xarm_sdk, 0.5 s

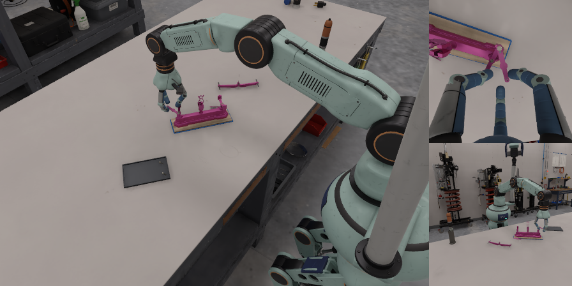R 665 30 87, 0 0 -100, 75 66 0, 32, tips 0 -24 146, 21 12 146, -20 12 146. Base. Camera -14 649 836, 42 -54 -73, -79 -61 -1
arm.set_servo_cartesian([665.0, 30.2, 86.6, -180.0, -0.1, 131.0])
arm.set_gripper_position(189)
arm.move_thumb(0.0, -23.8, 146.3)
arm.move_index(20.7, 12.0, 146.2)
arm.move_middle(-20.4, 11.9, 146.4)
base.move(0.0, 0.0, 0.0)

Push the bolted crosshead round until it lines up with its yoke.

arm.set_servo_cartesian([665.0, 29.1, 86.5, -180.0, 0.0, 130.8])
arm.set_gripper_position(199)
arm.move_thumb(0.0, -26.9, 148.4)
arm.move_index(20.7, 12.0, 147.2)
arm.move_middle(-21.1, 12.3, 146.3)
